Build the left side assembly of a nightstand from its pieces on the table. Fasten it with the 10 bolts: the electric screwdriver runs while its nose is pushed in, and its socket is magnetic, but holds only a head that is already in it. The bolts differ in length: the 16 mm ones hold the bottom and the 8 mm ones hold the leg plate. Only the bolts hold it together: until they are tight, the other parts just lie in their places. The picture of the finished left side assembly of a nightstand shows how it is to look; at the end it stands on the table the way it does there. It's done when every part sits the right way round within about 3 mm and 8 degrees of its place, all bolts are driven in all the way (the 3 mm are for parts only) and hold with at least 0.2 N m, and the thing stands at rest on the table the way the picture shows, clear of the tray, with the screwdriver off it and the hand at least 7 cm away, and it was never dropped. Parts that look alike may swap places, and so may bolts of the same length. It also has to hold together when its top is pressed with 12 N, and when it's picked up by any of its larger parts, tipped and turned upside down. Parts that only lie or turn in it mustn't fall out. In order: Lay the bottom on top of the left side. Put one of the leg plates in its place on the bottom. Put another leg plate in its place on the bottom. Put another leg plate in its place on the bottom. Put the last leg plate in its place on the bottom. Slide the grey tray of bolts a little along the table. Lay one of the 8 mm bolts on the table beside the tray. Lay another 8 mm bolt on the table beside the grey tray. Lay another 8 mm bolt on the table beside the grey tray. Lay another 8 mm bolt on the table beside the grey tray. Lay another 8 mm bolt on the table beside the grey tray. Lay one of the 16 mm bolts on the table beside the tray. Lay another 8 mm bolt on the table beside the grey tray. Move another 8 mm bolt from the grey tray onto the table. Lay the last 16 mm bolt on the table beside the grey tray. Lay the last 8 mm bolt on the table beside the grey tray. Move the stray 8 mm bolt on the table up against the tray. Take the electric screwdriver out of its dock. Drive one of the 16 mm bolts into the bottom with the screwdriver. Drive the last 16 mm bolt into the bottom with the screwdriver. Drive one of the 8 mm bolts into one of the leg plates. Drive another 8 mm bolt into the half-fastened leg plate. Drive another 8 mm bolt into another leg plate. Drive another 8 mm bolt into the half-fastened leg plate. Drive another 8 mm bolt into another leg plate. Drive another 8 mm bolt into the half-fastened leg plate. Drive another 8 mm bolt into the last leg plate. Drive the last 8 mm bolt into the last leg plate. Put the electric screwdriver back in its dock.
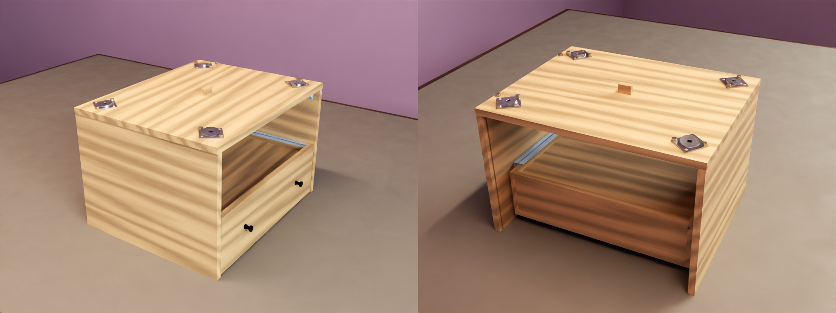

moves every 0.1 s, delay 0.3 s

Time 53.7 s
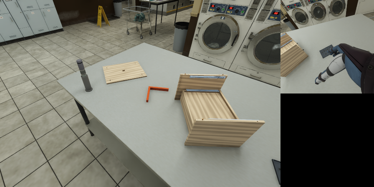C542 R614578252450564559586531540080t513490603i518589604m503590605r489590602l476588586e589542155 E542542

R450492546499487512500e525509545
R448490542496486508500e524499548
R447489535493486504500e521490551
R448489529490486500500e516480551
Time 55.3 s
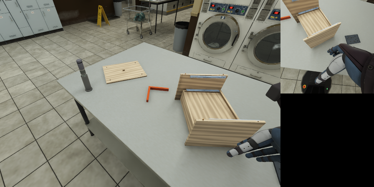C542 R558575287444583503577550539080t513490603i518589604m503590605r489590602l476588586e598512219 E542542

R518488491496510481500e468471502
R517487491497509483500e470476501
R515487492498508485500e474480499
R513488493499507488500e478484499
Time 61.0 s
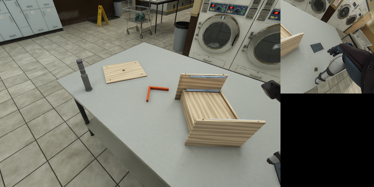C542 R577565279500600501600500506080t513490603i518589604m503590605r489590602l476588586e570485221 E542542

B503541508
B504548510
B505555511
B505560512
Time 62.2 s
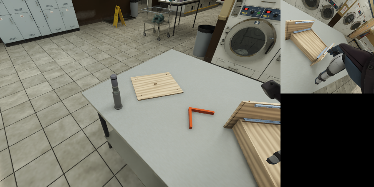C542 R577565279500600501600500506080t513490603i518589604m503590605r489590602l476588586e570485221 E542542

B504540507
B503531506
R500500499 B502521504
B501511502
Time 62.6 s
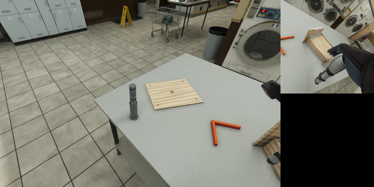C542 R577565279501600501600499506080t513490603i518589604m503590605r489590602l476588586e570485220 E542542

B500505501
B502508502
B504518504
B506529506
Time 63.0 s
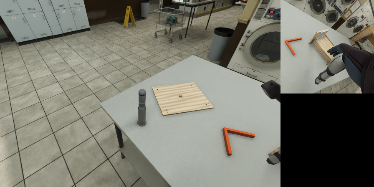C542 R577565279501600501600499506080t513490603i518589604m503590605r489590602l476588586e570485220 E542542

B508538507
B511546508
B512553510
B513558511
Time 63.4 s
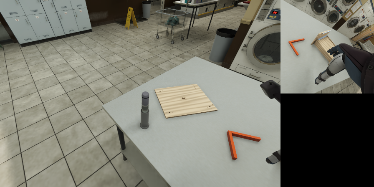C542 R576565279500600501600500506080t513490603i518589604m503590605r489590602l476588586e568485223 E542542

B513561512
B514564512
B514565513
B514564513
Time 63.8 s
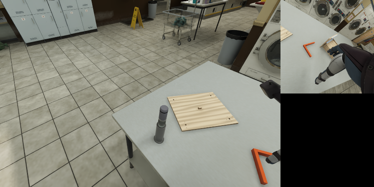C542 R577565279500600501600500506080t513490603i518589604m503590605r489590602l476588586e569485222 E542542

B514563512
B513559511
B512554510
B510548509
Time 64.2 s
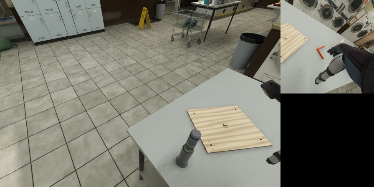C542 R577565279500600501600500506080t513490603i518589604m503590605r489590602l476588586e570485221 E542542

B509540508
B507531506
B505521504
B503512502
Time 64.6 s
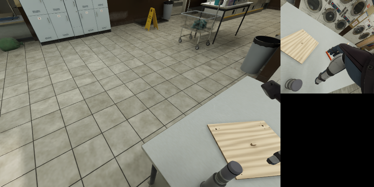C542 R577565279500600501600500506080t513490603i518589604m503590605r489590602l476588586e570485220 E542542

hold
hold
hold
hold
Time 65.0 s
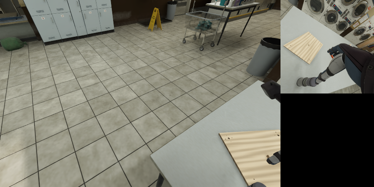C542 R577565278501600501600499506080t513490603i518589604m503590605r489590602l476588586e570485220 E542542

hold
hold
hold
hold
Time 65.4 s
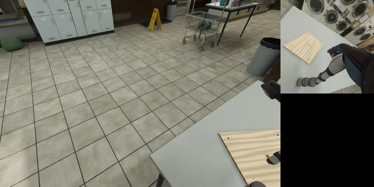C542 R577565279500600501600500506080t513490603i518589604m503590605r489590602l476588586e570485221 E542542

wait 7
E496500
E478503
E449507
E416512
E386516
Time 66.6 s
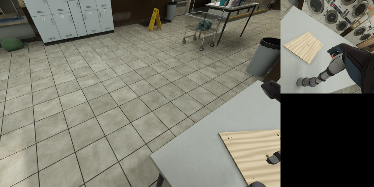C542 R577565279500600501600500506080t513490603i518589604m503590605r489590602l476588586e570485221 E542542

E365518
E355520
E356520
E370518
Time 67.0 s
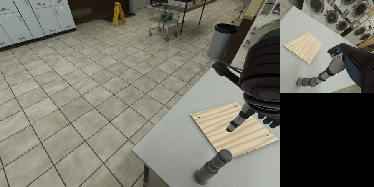C544 R558564300500600501593500536080t513490603i518589604m503590605r489590602l476588586e569484243 E524545

E394515
E428510
hold
hold
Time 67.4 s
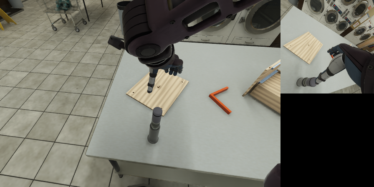C549 R506562323499600501555500584080t513490603i518589604m503590605r489590602l476588586e548483283 E489549

hold
hold
hold
hold
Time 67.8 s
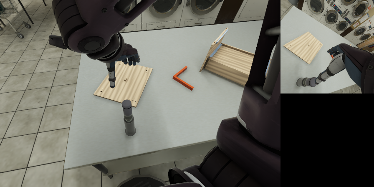C551 R484562322499600501533500595080t513490603i518589604m503590605r489590602l476588586e535482294 E475551

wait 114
Rm500499500
Ri498500500m500487500r500493501l500499501
Ri497500500m500460488r500468497l501483506
Ri496500500m501454471r501447475l505456499
Ri497500500m502466461r502456458l506448476
Rm502486470r501479463l504466460
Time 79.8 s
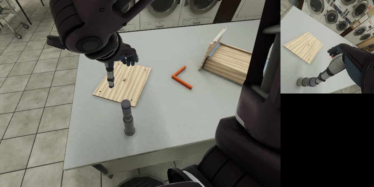C551 R484562322499600501532500595080t513490603i517589604m503580605r489585603l476587587e534482294 E474551

Rr501496480l501490469
Rr500499494l500501485
Rr500500498
Rr500501496l500500498
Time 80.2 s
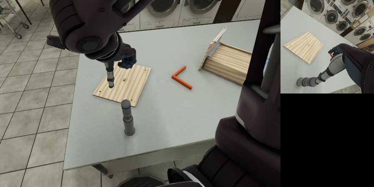C551 R484562322499600501532500595061t513489603i513589604m505537565r491534562l482531559e534482294 E474551

Rr500501497
Rr500500498
hold
hold
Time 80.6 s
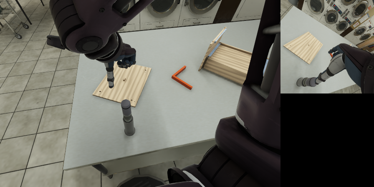C551 R484562322499600501532500595061t513489603i513589604m506537563r491534557l482533551e534482294 E474551

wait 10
Rt500502501i500498501
R501503508501498501500t500509500i499491499
R503508520503496502500t500512496i500489497
R503515531503496501500t500512494i500488490e508517524
R501522538503498501500i500489488
R498527541503499500500i500490491
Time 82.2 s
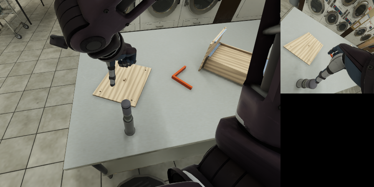C551 R484563325498600502530499595053t512493604i513582605m506537563r491534556l482533551e535482295 E474551

R497529540i501490496e494526530
R497530538502501499500t499495489i501491499e497533533
R497532538t499502488i501495500
R497534537502501499500t500509492i500497500e494537528
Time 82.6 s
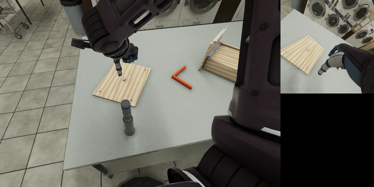C551 R484572341498600505527496596030t513509607i513567592m506537563r491534556l482533551e536490305 E474551

R496535535503501499500t501510495i500499500
R495537533t501509498e494541525
R494539532502501499500t500500499i501496499m500500499r500500499l501500499
R495540531t500505498i502490496m500500497r500500498l501500498e493545519
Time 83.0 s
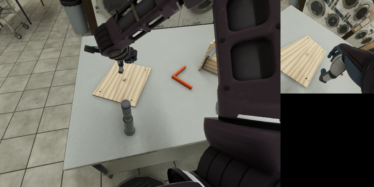C551 R483586357499600506528494596023t513512592i514560592m506537563r491534556l482533551e533504318 E474551

R495540530502501499500t501513496i503484492r500500497e494547516
R496539530t501515495m500500497l501500498e494548513
R494539530502501500500t500498501i498510504m500500502r500500501l500500501
R494540528502502500500i497514506m500500502e487546506
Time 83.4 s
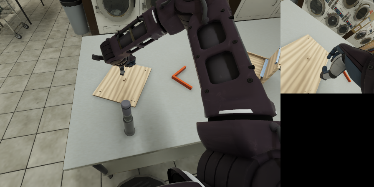C551 R481603371501600508530492595013t514519590i515552589m506537561r491534555l482533549e530521327 E474551

R494539527502501499500i498513505e488550503
R497535520502501499500m500500501r500500501
R497528510
R497516502
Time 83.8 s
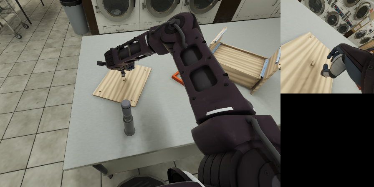C551 R480619383503600509532490594012t514522590i514557591m506537561r491534555l482533550e525540331 E474551

hold
hold
hold
hold
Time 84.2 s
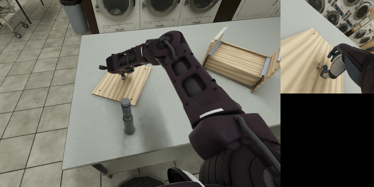C551 R479627387503599510532489594016t514520590i514560591m506537562r491534555l482533550e521551330 E474551

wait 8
R498500498
R494503496
R492505494e497508499
R492506493500499500500
R494507495
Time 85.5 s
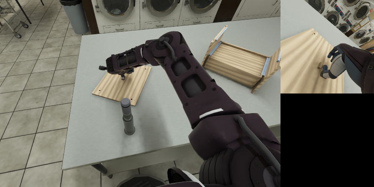C551 R478628387503599511532489594016t514520590i514560591m506537562r491534555l482533550e521551330 E474551

R497507497
R499506499
R500503499
hold
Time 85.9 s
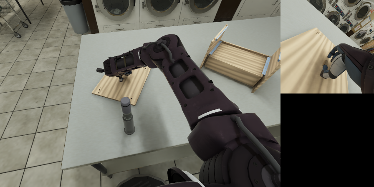C551 R475629385503599511531489594016t514520590i514560591m506537562r491534555l482533550e519553330 E474551

hold
hold
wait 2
R499501499
R499502500
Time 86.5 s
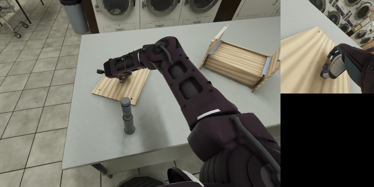C551 R475631385503599511531489594016t514520590i514560591m506537562r491534555l482533550e519555330 E474551

R499503499
R499503499
R499503499
R500499499
hold
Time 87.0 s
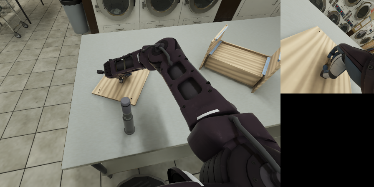C551 R475632386503599511531489594016t514520590i514560591m506537562r491534555l482533550e518555330 E474551

Rt501499501
hold
hold
hold
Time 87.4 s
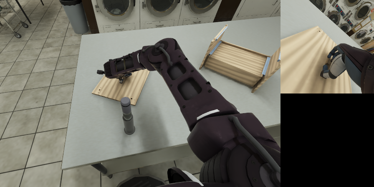C551 R475632386503599510531489594015t514520590i514560591m506537562r491534555l482533550e518556330 E474551

Rt500499501
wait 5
R500500498t500502500i500498500
R500501498t500505500i500495500
hold
Ri500495500
Ri500501500
Rt500501500i500501500
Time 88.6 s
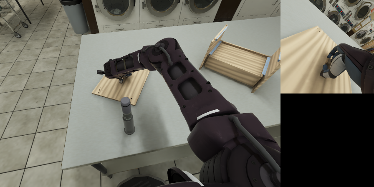C551 R475632385503599511531489594013t514522590i514557591m506537562r491534555l482533550e519556330 E474551

R500501499t500498500i500498500
R500502499t501504498i502491497m500500499r500500499l500500499
Rt502511495i503485493m500500497r500500497l500500498
Rt502514494i503484491l501500498
R499501498500500500500m500500497r500500497l501501498
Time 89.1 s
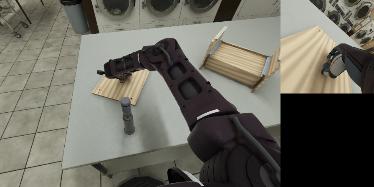C551 R475632385503599511531489594008t514525590i514556592m506537562r491534555l482533550e519556330 E474551

Rt501514494i502484491m500500497l501501498
R498502499r500500498l500500498
R498502499500500500500m500500497r500500498l500500498
Rr500500498
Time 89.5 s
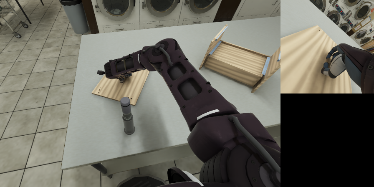C551 R476632386503599510531489594005t515527589i517553591m506537559r492533553l482533548e518556330 E474551

Rm500500498r500500498l500501498
Rm500500498r500501498
hold
Rm500501498r500501499l500501499
Rr500501499
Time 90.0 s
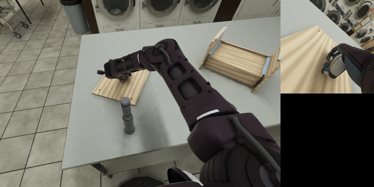C551 R475632386503599510532489594005t514527589i516553591m506537554r492534549l482534544e518556330 E474551

hold
Rr500501499
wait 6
Re529572488
R499501499
R508498503t502512494i502484491
R515494507t502508497i501491496r500501500
